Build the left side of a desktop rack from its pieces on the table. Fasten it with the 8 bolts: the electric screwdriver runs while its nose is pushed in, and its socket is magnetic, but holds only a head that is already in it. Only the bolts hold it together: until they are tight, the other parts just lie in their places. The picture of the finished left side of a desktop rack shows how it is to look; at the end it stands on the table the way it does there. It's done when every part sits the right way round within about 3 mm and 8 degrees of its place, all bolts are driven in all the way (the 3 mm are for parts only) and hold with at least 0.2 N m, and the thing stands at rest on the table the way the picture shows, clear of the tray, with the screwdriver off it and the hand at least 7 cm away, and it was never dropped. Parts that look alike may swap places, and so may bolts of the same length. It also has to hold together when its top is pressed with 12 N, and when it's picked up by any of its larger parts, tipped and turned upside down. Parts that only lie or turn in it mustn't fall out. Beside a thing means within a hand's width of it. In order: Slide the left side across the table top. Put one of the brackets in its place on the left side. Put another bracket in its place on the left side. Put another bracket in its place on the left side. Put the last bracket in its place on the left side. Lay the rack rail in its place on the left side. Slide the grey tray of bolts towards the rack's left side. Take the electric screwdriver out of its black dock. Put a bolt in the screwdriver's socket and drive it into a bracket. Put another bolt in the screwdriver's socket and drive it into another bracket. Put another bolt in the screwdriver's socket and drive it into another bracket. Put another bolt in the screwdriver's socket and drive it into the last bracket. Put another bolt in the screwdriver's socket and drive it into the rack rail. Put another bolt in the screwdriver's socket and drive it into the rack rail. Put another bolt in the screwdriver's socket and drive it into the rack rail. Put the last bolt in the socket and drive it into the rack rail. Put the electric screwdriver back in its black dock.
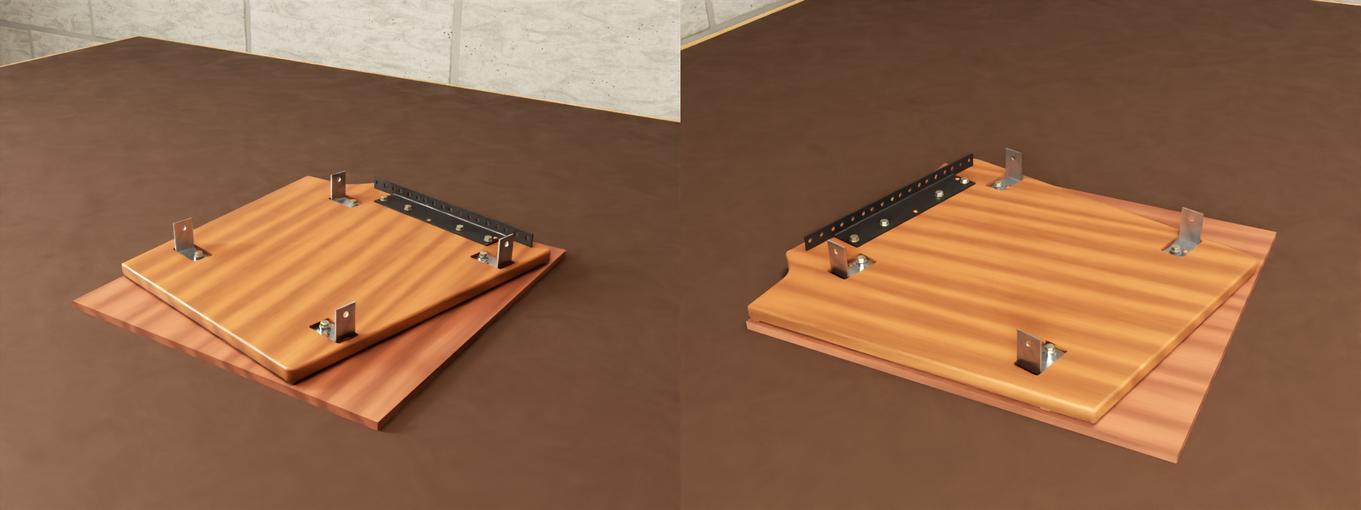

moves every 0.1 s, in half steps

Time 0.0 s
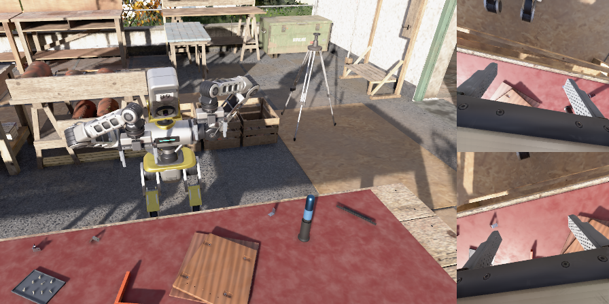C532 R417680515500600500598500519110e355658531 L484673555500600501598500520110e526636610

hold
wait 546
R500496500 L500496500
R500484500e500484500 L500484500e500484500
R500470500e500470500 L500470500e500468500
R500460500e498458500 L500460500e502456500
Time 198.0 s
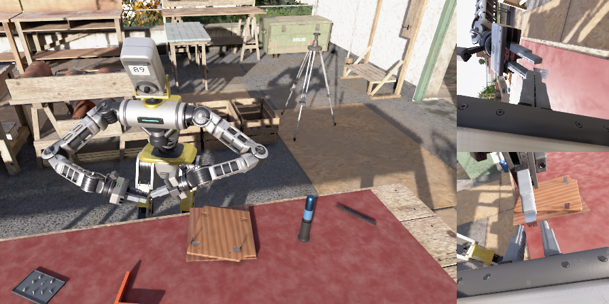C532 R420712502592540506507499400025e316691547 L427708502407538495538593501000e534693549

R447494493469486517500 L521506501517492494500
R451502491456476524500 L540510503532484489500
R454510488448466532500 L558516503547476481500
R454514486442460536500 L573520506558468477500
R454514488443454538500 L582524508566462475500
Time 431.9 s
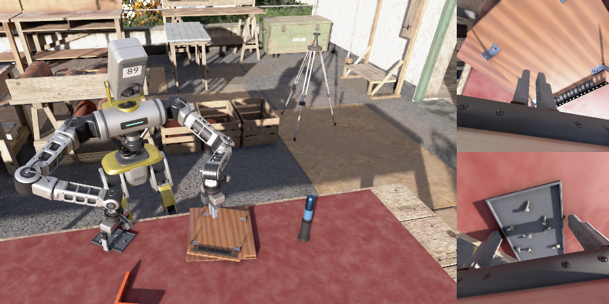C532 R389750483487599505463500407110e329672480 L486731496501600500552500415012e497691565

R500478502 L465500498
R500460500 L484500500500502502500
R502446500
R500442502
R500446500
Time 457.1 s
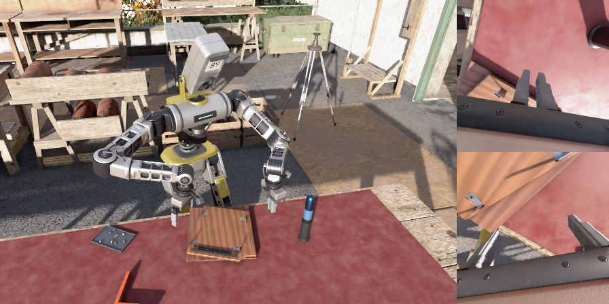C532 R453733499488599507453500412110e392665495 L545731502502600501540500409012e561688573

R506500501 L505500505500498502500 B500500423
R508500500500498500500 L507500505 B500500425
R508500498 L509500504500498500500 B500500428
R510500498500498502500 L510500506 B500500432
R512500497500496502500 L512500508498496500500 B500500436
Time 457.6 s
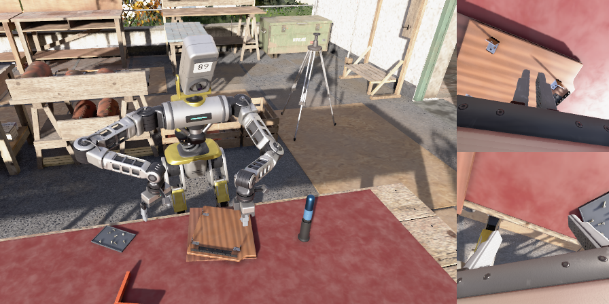C532 R429733504489599509434500425110e366665518 L519731485502600501518501402012e550688548

R511500495500496500500 L514500507 B500500440
R511498495500496500500 L516500507500496500500 B500500444
R513500495500496500500 L516500507 B500500448
R515500493500496500500 L518500506500496500500 B500500454
R515500493500496500500 L520500506500496500500 B500500459
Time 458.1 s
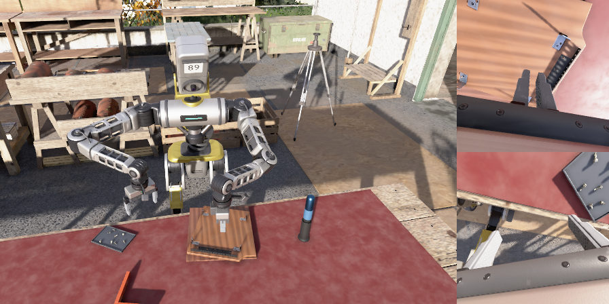C532 R411733511491599511422500438110e353665536 L496731477501600500500500400012e541689533

R515500493500496500500 L522502505500494500500 B500500465
R515500493500496500500 L522500505500494500500 B500500470
R516500490500494500500 L522500505500496500500 B500500476
R516500490500494500500 L524500505500496500500 B500500482
R518500490500494500500 L524500505500494500500 B500500488
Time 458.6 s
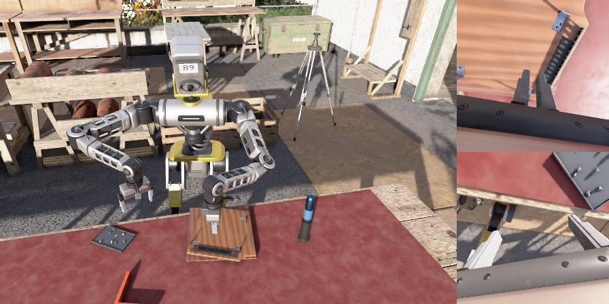C532 R406733514492599512419500442110e350666544 L490731475502600500495500400012e538690526

R518500490500494500500e514494482 L526500506500494500500 B500500494
R516500490 L524500507500494500500
R514498491500496500500 L521500503
R509500494 L513500503500498500500
R503500497
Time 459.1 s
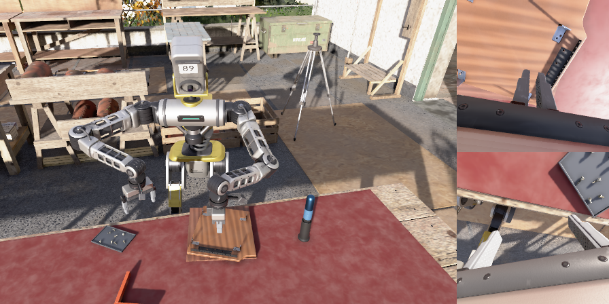C532 R409732512491599512421500439110e353665541 L494731476502600500498500400012e542691528

R502500500 L502500502
hold
hold
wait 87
L500500500500500500540
L504496501500506500540
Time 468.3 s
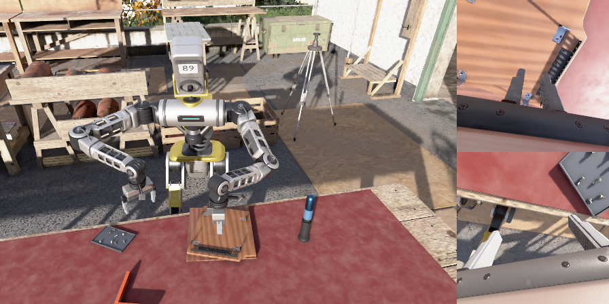C532 R409732512491599512421500439110e353665541 L495731476502600500498500400042e542691528

L511488502500516500540
L523476503500534500520e531468499
L536462506500552500500
L551452507502568500500e552446505
L557446506502580500500
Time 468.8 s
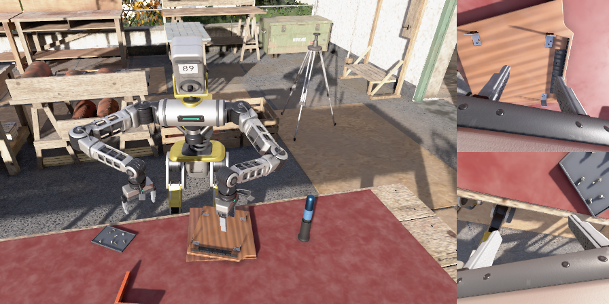C532 R410733512491599512421500439110e353665541 L504721478502600500454501411072e551683528

L561442505502584500500e552442513
L559440509502586500500
L561440507502588500500e544448521
L559440505500588500500e538446522
Re500498500 L558440503500586500500
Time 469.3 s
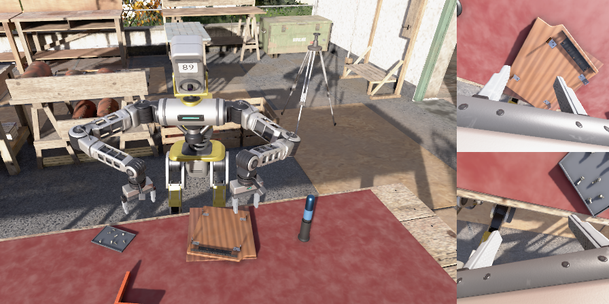C532 R409732512491599512421500439110e353664541 L519707479501600500406501465072e563668533

L558442503502586500500e529452520
L561444505502588500500
L561438507500588500500e529448526
Re500508500 L563446508502584500500
L565448506500578500500e520458526
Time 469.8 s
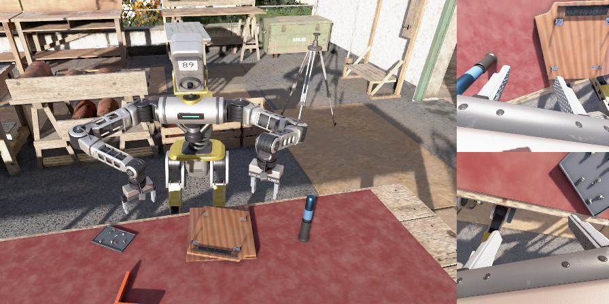C532 R410733512491599512421500439110e353664541 L537690481500600501413500550072e571657539

Re498510500 L567462505502564500500
L573468504500546500500
L581492506500528500500
L590508508500512500500
L592514508
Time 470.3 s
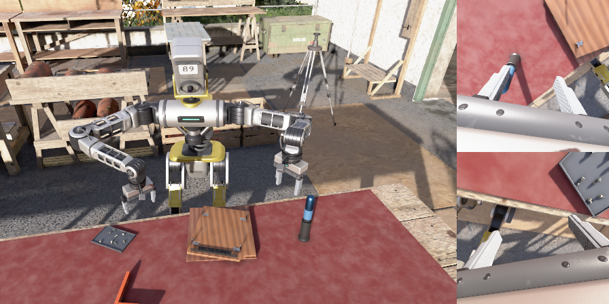C532 R410732512491599512421500439110e353665541 L559686483500600501432499574072e577653547

L590514508
L584512508
L576510508
L559506505
L538504504
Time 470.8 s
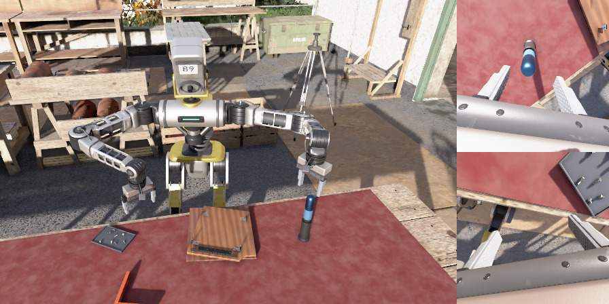C532 R410732512491599512421500439110e353665541 L578688485499600501432499574072e581655553

L519502502
hold
hold
hold
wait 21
L500504500
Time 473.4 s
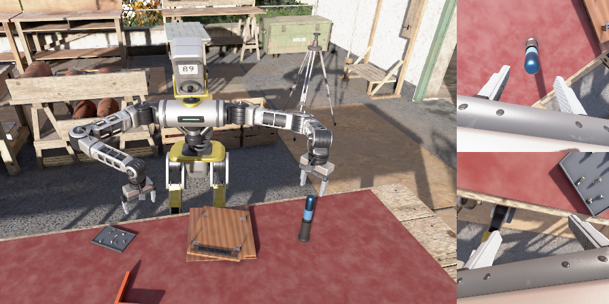C532 R409732512491599512421500439110e353665541 L580688485500600501432499574072e581655553

L502512498
L502522498
L500528498
L500536498
L502544498
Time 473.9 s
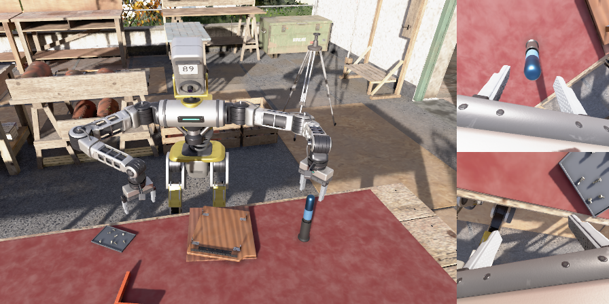C532 R409732512491599512421500439110e353665541 L580695484500600501432499574072e582657554

L502550500e506508509
L500552500
L500550500
L500548500
L500536498
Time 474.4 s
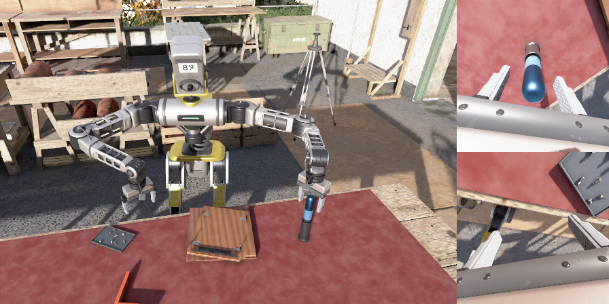C532 R409733512491599512421500439110e353664541 L580708484500600501432499574072e583660555

L500524500
L500512500
L500504500
hold
L500500500500500500460
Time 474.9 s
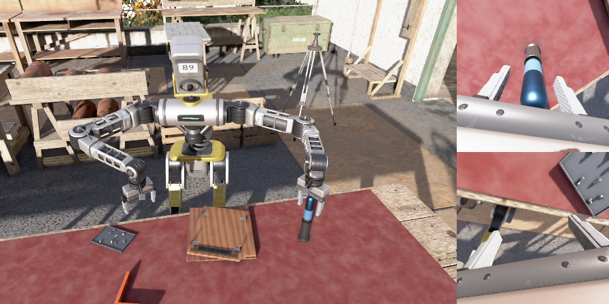C532 R410732512491599512421500439110e353664541 L580712484500600501432499574072e583661555

L500500500500500500460
L500500500500500500460
L500500500500500500490
L500500500500500500490
L500500500500500500490
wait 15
L500496500
L502488500
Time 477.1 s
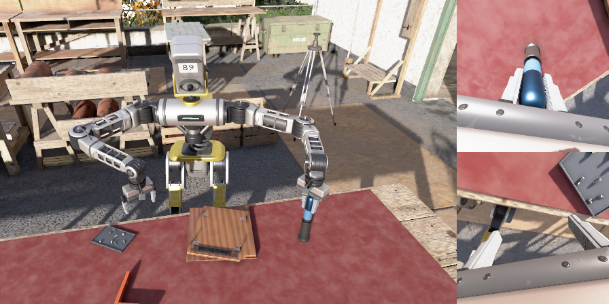C532 R410733512491599512421500439110e353664541 L580712484500600501432499574032e583661555

L502474500
L498454498
L498438498
L500428500
L501426504
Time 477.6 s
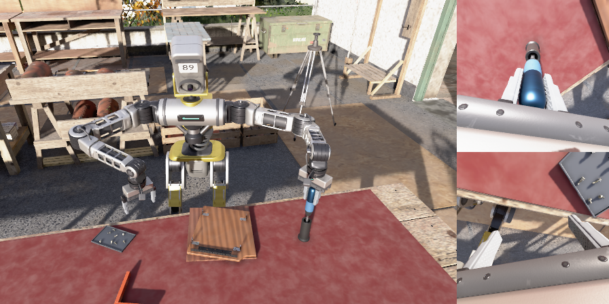C532 R410732512491599512421500439110e353664541 L580701484500600501432499574032e582658554

L501430504
L500440502
L498454500
L494464499500504500500
L482474502500516498500
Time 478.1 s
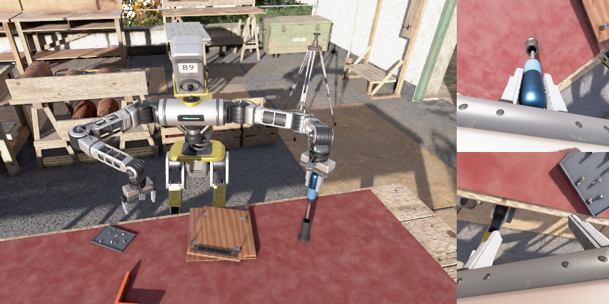C532 R410732512491599512421500439110e353664541 L579685485500600502433499574032e581653552

L463482508500530498500
L440488516500548500500
L423490522500564502500
L409492525500574502500
L403492526500580500500e498492498
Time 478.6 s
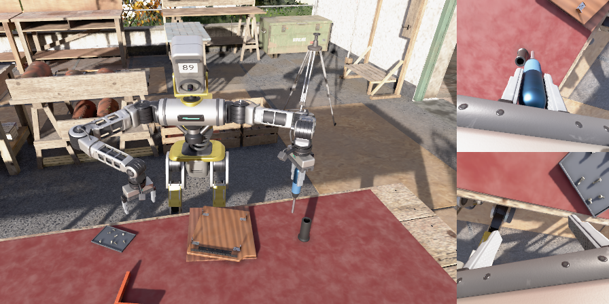C532 R410732512491599512421500439110e353664541 L563682489500600501476499597032e581653553

L403494526500582500500e493482495
L405494526502582500500
L403492524502582500500
L399492523500584502500e480476476
L403496524500582502500
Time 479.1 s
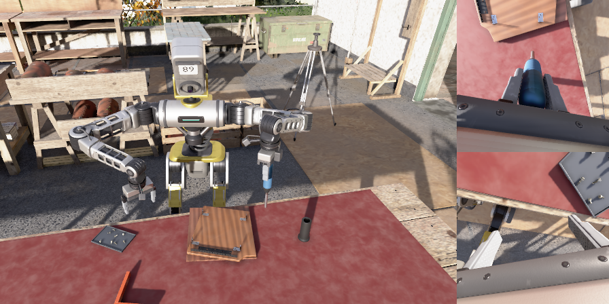C532 R410732512491599512421500439110e353665541 L536680495501600501551499586032e577649549

L405496526500582500500
L403498526500582500500e467488462
L403494526500578502500e463478465
L413494524500572500500e462472470
L431496520500560500500
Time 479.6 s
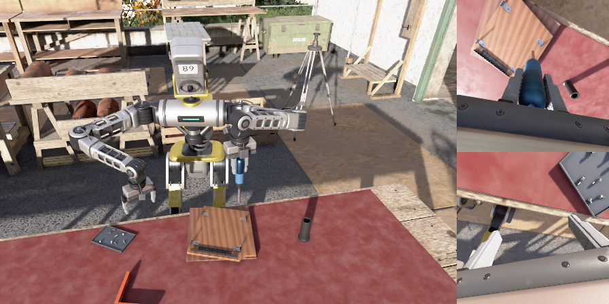C532 R409733512491599512421500439110e353665541 L511680502501600501596499528032e569644540

L452498513500540500500
L473498508500522500500
L489498505500510500500
hold
L500498500
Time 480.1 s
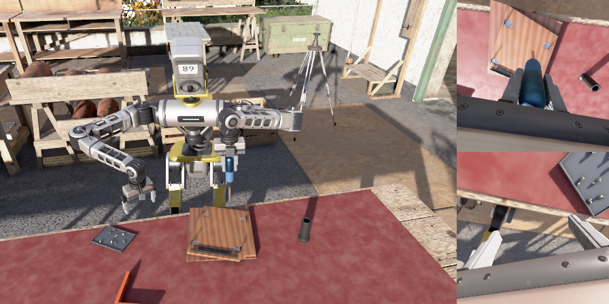C532 R410732512491599512421500439110e353665541 L504680504501600501600499507032e565643537

hold
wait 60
R500500498 L498498500
R496500493500496498500 L490500500
R490500484500492498500 L480502501500502500500
R479502470497484497500 L461504501500504500500e476490483
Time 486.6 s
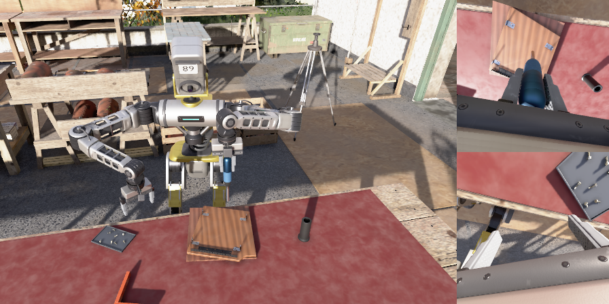C532 R408733510492599511423501436110e353665541 L501680504501600501600499507032e563643535

R471502455497476495500 L445504502500506500500
R462504441494470493500 L435504504500506500500
R458504432494466491500 L437506504500506502500
R457502428494464491500 L453504500
R457500428492464494500 L471502500500502500500
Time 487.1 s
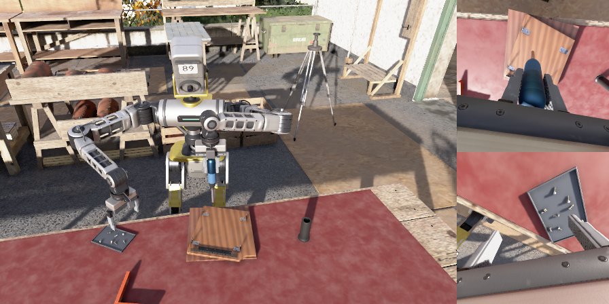C532 R398733494497600506443503418110e351665542 L487682505501600501600499502032e553641529

R463500435493468495500 L488500501500502500500
R470500447495474495500
R479500464495480497500 L500498500
R486500476496488499500
hold
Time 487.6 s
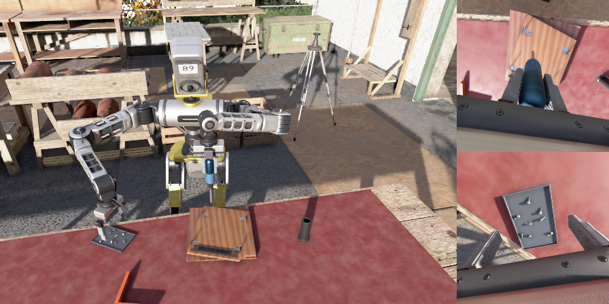C532 R391734481500600501463500407110e353666541 L485682505501600501600499501032e551641528

R499498496500498500500
hold
hold
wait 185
R498502502500498500500
R491504506500490500500
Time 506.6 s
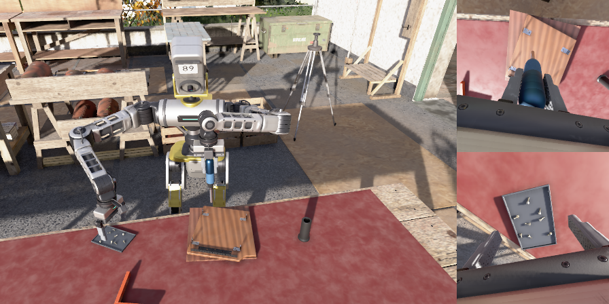C532 R391733481500600501464500407110e353666541 L485682505501600501600499501032e551641528

R478508513500478500460
R463516525500462500460
R453522535500450500460
R451530536500450500460
R458536530500456500460
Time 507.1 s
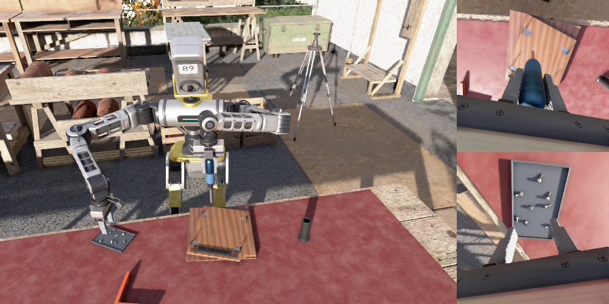C532 R381738488499600500498500400039e346667549 L485682505501600501600499501032e551641528

R472538521500470500470
R486534511500484500500
R495524503
R500516500
hold
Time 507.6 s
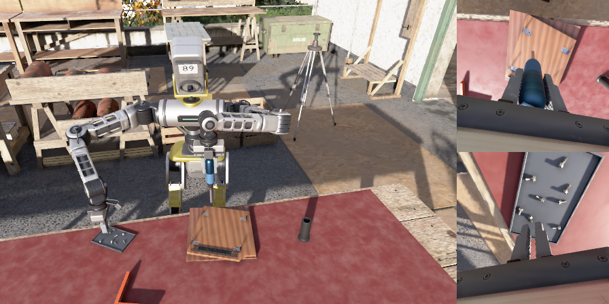C532 R377746491499600500514500401009e345669551 L485682505501600501600499501032e551641528

hold
hold
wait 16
R500504500
R500510502
R500514502
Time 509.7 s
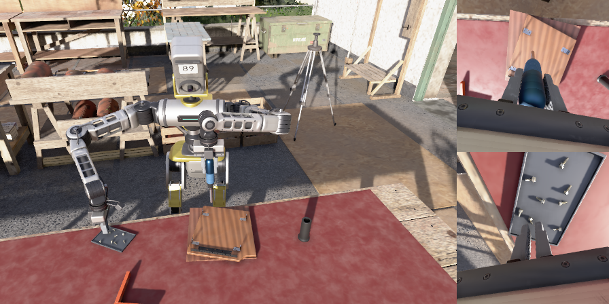C532 R377747491499600500513500401009e345670551 L485682505501600501600499501032e551641528

R500516502
R500514500
R500512500
hold
R500502500
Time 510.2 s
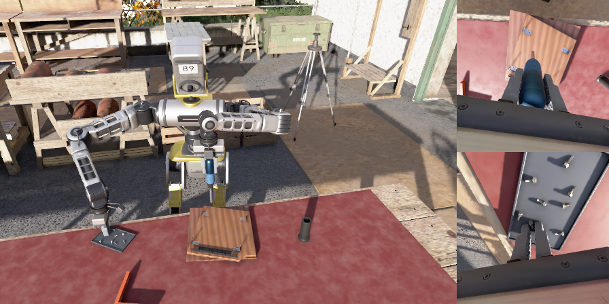C532 R377750491499600500513500401009e345671551 L485682505501600501600499501032e551641528

R500502500500500500491
hold
hold
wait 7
R498500500
R498492500e498490500
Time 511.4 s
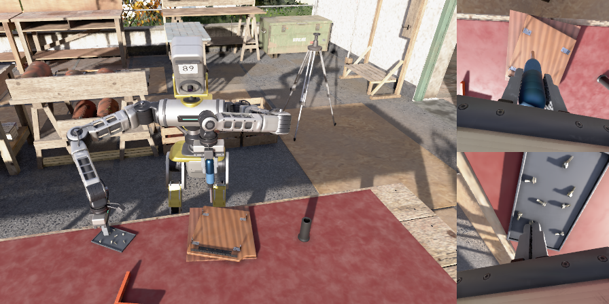C532 R377750491499600500513500401001e345671551 L485682505501600501600499501032e551641528

R498484500
R500478500
R500480500
R500488500
R500496500
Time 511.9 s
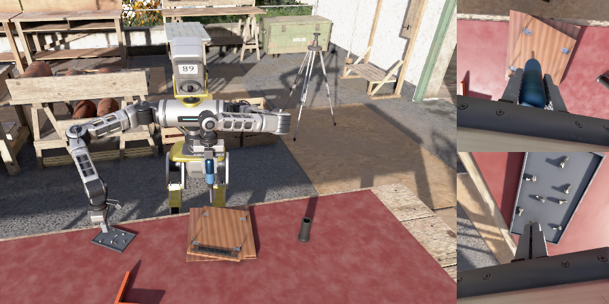C532 R377746491499600500513500401001e345669551 L485682505501600501600499501032e551641528

hold
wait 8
R500492500
R502484502
R511474502501500494500
R525466501501500485500
